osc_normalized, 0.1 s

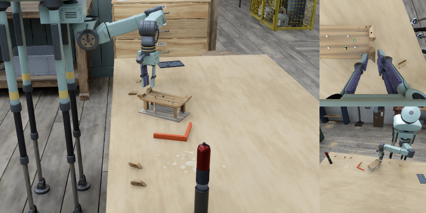R 519 -327 116, 0 0 -100, -82 58 -1, 25. Base. Camera 429 -2030 760, 7 91 -41, 100 -8 0

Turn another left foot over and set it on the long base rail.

[0.000, 0.000, 0.022, 0.000, 0.000, 0.000, 0.59, 0.000, 0.000, 0.000]
